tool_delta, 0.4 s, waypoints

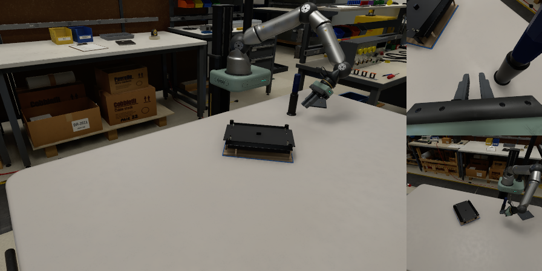R 496 494 1296, -69 71 -14, -19 1 98, 19. Base. Camera 576, 0 46 89, 100 -1 0

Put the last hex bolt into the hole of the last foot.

R444565457492470509497 B500500500
